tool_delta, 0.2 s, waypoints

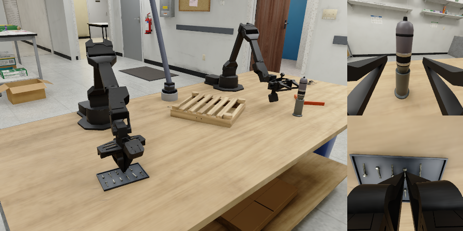R -164 497 751, 0 100 1, 82 0 57, 2. L 613 380 1313, 46 2 -89, -89 0 -46, 62. Camera 512, 0 37 93, 100 0 0

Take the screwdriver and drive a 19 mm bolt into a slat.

R500499500499500500499 L500497515501501500500
